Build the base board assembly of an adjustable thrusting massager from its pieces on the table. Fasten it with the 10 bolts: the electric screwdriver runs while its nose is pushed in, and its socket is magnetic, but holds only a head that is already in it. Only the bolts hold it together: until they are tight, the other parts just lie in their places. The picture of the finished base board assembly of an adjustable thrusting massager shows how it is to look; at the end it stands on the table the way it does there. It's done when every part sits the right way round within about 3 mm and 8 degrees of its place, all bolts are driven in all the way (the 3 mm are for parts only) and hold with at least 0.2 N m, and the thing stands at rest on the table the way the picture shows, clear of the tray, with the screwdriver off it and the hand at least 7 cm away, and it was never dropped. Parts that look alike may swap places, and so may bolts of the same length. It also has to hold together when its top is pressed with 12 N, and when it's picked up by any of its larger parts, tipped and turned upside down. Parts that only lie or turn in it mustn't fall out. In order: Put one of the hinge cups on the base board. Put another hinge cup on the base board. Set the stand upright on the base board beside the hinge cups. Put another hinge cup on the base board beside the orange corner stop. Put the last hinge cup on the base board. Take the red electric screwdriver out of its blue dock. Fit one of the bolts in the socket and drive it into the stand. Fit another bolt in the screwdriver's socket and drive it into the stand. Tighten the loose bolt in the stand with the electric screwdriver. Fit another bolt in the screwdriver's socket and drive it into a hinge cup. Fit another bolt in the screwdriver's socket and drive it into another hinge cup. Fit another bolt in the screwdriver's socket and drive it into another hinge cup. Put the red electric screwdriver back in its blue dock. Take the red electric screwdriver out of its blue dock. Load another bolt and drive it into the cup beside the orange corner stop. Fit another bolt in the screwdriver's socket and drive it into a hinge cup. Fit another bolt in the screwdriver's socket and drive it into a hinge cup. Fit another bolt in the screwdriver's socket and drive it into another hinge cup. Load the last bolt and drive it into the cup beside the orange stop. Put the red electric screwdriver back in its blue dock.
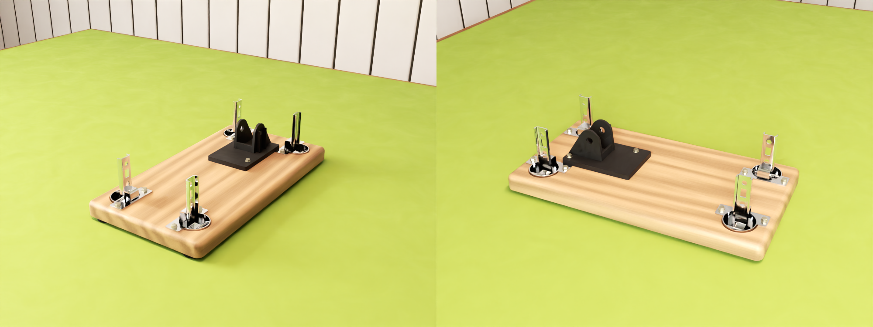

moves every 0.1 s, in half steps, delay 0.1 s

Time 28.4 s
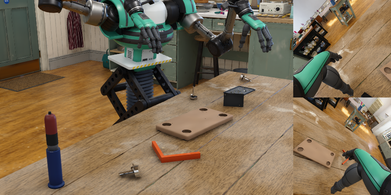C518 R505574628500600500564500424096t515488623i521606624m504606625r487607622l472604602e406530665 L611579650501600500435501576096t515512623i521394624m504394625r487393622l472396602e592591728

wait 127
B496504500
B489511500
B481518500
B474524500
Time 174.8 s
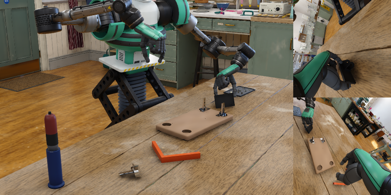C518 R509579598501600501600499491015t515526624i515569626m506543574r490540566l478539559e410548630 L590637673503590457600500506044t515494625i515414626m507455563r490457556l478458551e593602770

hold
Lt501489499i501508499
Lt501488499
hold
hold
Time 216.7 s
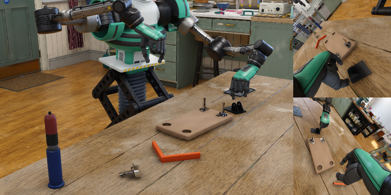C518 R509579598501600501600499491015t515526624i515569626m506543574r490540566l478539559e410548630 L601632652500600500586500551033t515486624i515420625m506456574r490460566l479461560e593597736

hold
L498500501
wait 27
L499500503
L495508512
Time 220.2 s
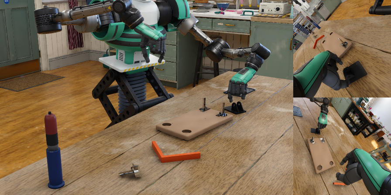C518 R509579598501600501600499491015t515526624i515569626m506543574r490540566l478539559e410548630 L600636656500600500586499551035t515487624i515419625m506456574r490460566l479461560e592600740

L498534501500500500500
L500528500
L500524500
L500514500
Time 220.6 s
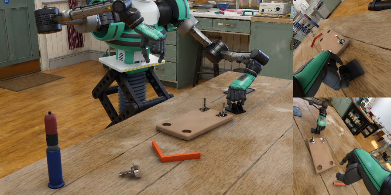C518 R509579598501600501600499491015t515526624i515569626m506543574r490540566l478539559e410548630 L600643656501600500586499551035t515487624i515419625m506456574r490460566l479461560e591602741

hold
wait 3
Lt500494500i500505500
Lt500493500
Li500505500
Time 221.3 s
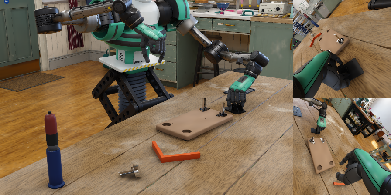C518 R509579598501600501600499491015t515526624i515569626m506543574r490540566l478539559e410548630 L600644656501600500586499551033t515486624i515420625m506456574r490460566l479461560e590602741

Lt500496500i500505500
Lt500496500i500505500
Lt500496500i500506500
Lt500496500i500506500
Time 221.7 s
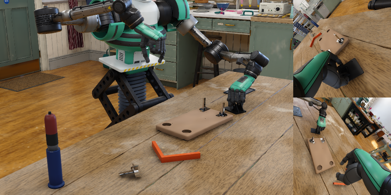C518 R509579598501600501600499491015t515526624i515569626m506543574r490540566l478539559e410548630 L600644656501600500586499551023t515479625i515427625m506456574r490460566l479461560e590602741

Lt500496500i500506500
Lt500495500i500506500
Lt500499499i500503499
Lt500494498i501507498m500500499r500499499l500500499
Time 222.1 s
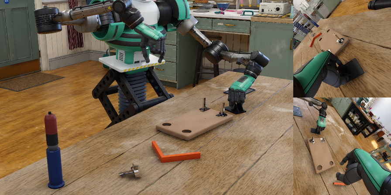C518 R509579598501600501600499491015t515526624i515569626m506543574r490540566l478539559e410548630 L600644656501600500586499551017t515476625i515432626m506456574r490460566l479461560e590602741

Lt501489497i502511497m500500497r500500497l500500497
Lt501486497i502513497l501500497
Lm500500497r500500497
Lm500500497r500500497l501499498
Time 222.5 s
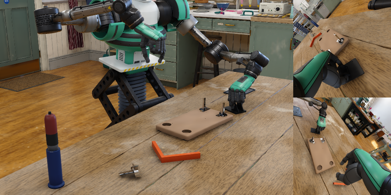C518 R509579598501600501600499491015t515526624i515569626m506543574r490540566l478539559e410548630 L600644656501600500586499551015t515475624i515434625m507456572r491460563l479461557e590602741

Lm500500497l500500498
Lm500500497r500500497l500500498
Lm500500497l500500498
Lm500500497r499500497l500499498
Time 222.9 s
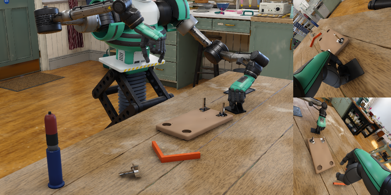C518 R509579598501600501600499491015t515526624i515569626m506543574r490540566l478539559e410548630 L600644656501600500586499551015t515475624i515434626m507456568r491460560l479461555e590602741

Lm500500497r499499498l500499498
Lm500500497l500499498
L500488500r500499499
L500472500m500499498r500499499l500499499
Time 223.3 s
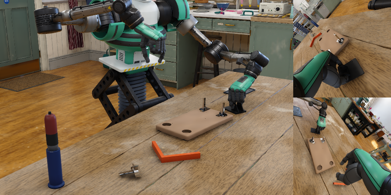C518 R509579598501600501600499491015t515526624i515569626m506543574r490540566l478539559e410548630 L600644656501600500586499551015t515475624i515434626m507456564r490459558l478459552e590602741

L500454500r500499499
L499442498r500499499
L499434498r500498499
L502434499
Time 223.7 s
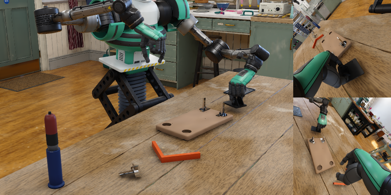C518 R509579598501600501600499491015t515526624i515569626m506543574r490540566l478539559e410548630 L599636656501600500586499551016t515475624i515434626m507455562r490458556l478458551e592601741

L502442499
L500452500
L501470502
L501486502
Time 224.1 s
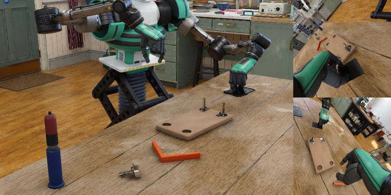C518 R509579598501600501600499491015t515526624i515569626m506543574r490540566l478539559e410548630 L600624656501600500586499551016t515475624i515434626m507455562r490457556l478458551e594597739

hold
hold
L500500500t502487497
hold
hold
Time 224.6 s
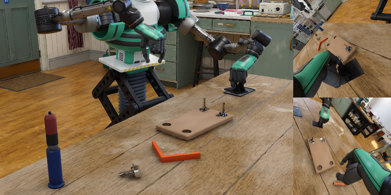C518 R509579598501600501600499491015t515526624i515569626m506543574r490540566l478539559e410548630 L600622656501600500586499551016t515475624i515434626m507455562r490457556l478458551e594597739

Lt501487497
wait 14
Lt500487497
hold
hold
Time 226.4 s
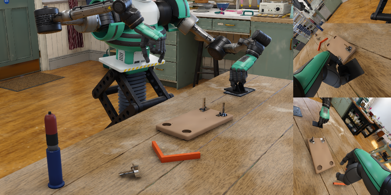C518 R509579598501600501600499491015t515526624i515569626m506543574r490540566l478539559e410548630 L600622656501600500586499551016t515475624i515434626m507455562r490457556l478458551e594597739

hold
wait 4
Lt502487497
hold
L500496500
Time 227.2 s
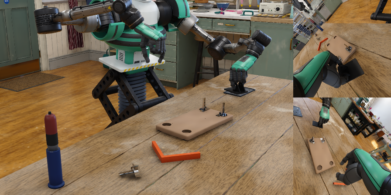C518 R509579598501600501600499491015t515526624i515569626m506543574r490540566l478539559e410548630 L600622656501600500586499551016t515475624i515434626m507455562r490457556l478458551e594597739

L500486500
L498474501t501487497
L498470501
L500472500
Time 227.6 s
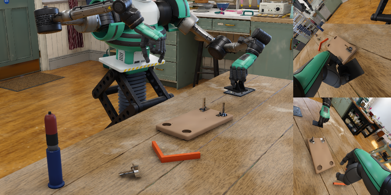C518 R509579598501600501600499491015t515526624i515569626m506543574r490540566l478539559e410548630 L600619656501600500586499551016t515475624i515434626m507455562r490457556l478458551e595596738

L500482500i502513496
hold
hold
hold
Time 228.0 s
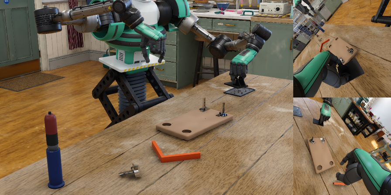C518 R509579598501600501600499491015t515526624i515569626m506543574r490540566l478539559e410548630 L600616656501600500586499551016t515475624i515434625m507455562r490457556l478458551e595595738

hold
B500499500
B500494500
B499485500
B498475500
B498465500
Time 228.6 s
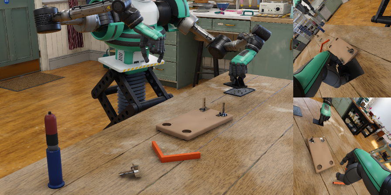C518 R508579597500600500600500491015t515526624i515569626m506543574r490540566l478539559e407548628 L598616655500600500586500551016t515475624i515434625m507455562r490457556l478458551e593595736

B498457500
B498451500
B497447500
B497445501
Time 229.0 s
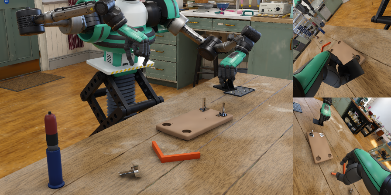C518 R493579585501600501600499491015t515526624i515569626m506543574r490540566l478539559e394548618 L583616644501600500586499551016t515475624i515434625m507455562r490457556l478458551e579595725

B497445501
B497447500
B497451500
B498457500
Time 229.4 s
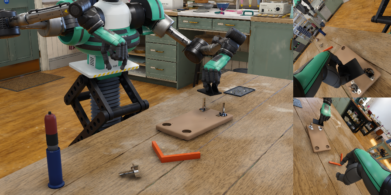C518 R475579571501600501600499491015t515526624i515569626m506543574r490540566l478539559e375548604 L565616630501600500586499551016t515475624i515434625m507455562r490457556l478458551e561595712

B498465500
B498474500
B499484500
hold
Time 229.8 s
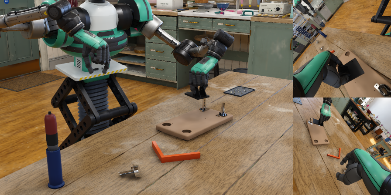C518 R462580562501600501600499491015t515526624i515569626m506543574r490540566l478539559e363548595 L552616620501600501586499551016t515475624i515434625m507455562r490457556l478458551e549595703

hold
hold
hold
hold
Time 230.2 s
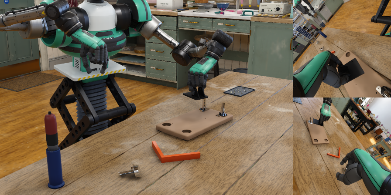C518 R462579562501600501600499491015t515526624i515569626m506543574r490540566l478539559e362548594 L552616620501600500586499551016t515475624i515434625m507455562r490457556l478458551e547595701

hold
hold
hold
hold
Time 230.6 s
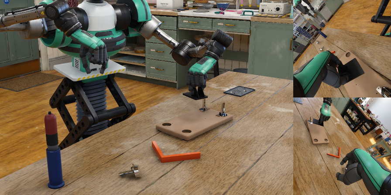C518 R461579561501600501600499491015t515526624i515569626m506543574r490540566l478539559e362548594 L552616620501600500586499551016t515475624i515434625m507455562r490457556l478458551e547595701

hold
hold
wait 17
Lt500487497
hold
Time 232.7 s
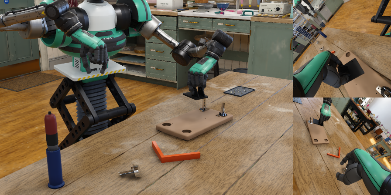C518 R461579561501600501600499491015t515526624i515569626m506543574r490540566l478539559e362548594 L552616620501600500586499551016t515475624i515434625m507455562r490457556l478458551e547595702

hold
Lt501487497
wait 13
Lt502487497
hold
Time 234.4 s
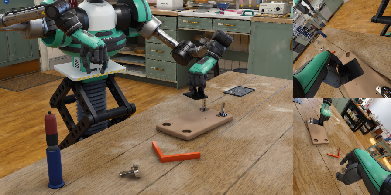C518 R461579561501600501600499491015t515526624i515569626m506543574r490540566l478539559e362548594 L552616620501600500586499551016t515475624i515434625m507455562r490457556l478458551e547595702

hold
Lt501487497i502512497
hold
hold
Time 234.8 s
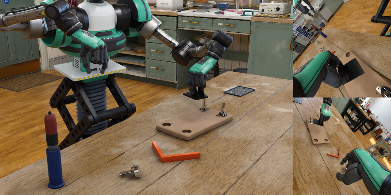C518 R461579561501600501600499491015t515526624i515569626m506543574r490540566l478539559e362548594 L552616620501600500586499551016t516475624i515434625m507455562r490457556l478458551e547595702

hold
hold
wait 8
L502500503500492500500
L506502506500484500500
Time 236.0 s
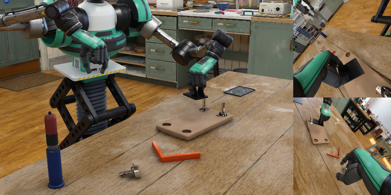C518 R461579561501600501600499491015t515526624i515569626m506543574r490540566l478539559e362548594 L552616620501600500586499552016t516475624i516434625m507455562r490457556l478458551e547595702

L509504508500474500500
L510504510500466500500
L511504512500462500500
L512504514500462500500
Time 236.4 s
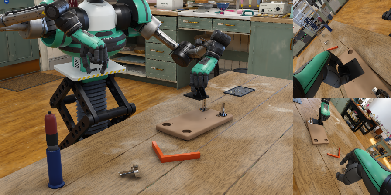C518 R461579561501600501600499491015t515526624i515569626m506543574r490540566l478539559e362548594 L554617622501600501573499568016t516475624i516434625m507455562r490457556l478458551e547597707

L514504513500462500500
L513504511500462500500
L513506511500462500500
L512506514500462500500
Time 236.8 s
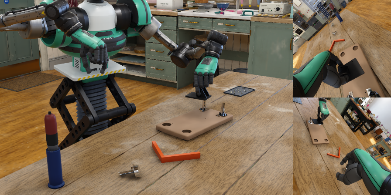C518 R461579561501600501600499491015t515526624i515569626m506543574r490540566l478539559e362548594 L557618624500600501551499586016t516475624i516434625m507455562r490457556l478458551e547601714

L512504514500460500500
L513504511499460498500
L513504511499462498500
L513504511500462500500
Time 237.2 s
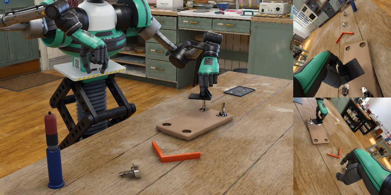C518 R461579561501600501600499491015t515526624i515569626m506543574r490540566l478539559e362548594 L559619626501600500524500597016t516475624i516434625m507455562r490457556l478458551e545603721

L513502511500462500500
L514502513500462500500
L514504513500462500500
L513506511500462500500
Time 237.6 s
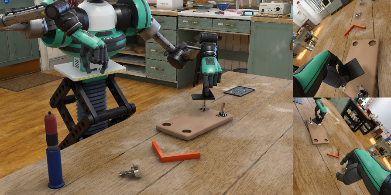C518 R461579561501600501600499491015t515526624i515569626m506543574r490540566l478539559e362548594 L562619629500600500496500600016t516475624i516434625m507455562r490457556l478458551e543605726

L513506511500462500500
L513506511500462500500
L511504512500462500500
L511504512500462500500
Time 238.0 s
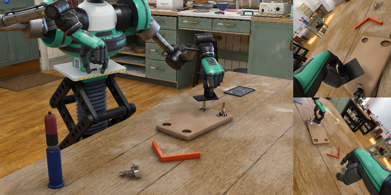C518 R461579561501600501600499491015t515526624i515569626m506543574r490540566l478539559e362548594 L565621631500600499468501595016t516475624i516434625m507455562r490457556l478458551e541607729

L511504512500462500500
L511506512500462500500
L511504512500462500500
L510502510500464500500
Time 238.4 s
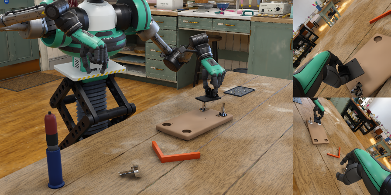C518 R461579561501600501600499491015t515526624i515569626m506543574r490540566l478539559e362548594 L568622634500600499443501582016t516475624i516434625m507455562r490457556l478458551e539609730

L509502508502470499500
L507502505502480499500
L504500502500490500500
L501500502500496500500
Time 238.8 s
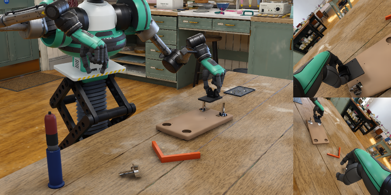C518 R461579561501600501600499491015t515526624i515569626m506543574r490540566l478539559e362548594 L570622635500600499428501570016t516475624i516434625m507455562r490457556l478458551e537610729

L501500502
hold
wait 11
Lt502487497
hold
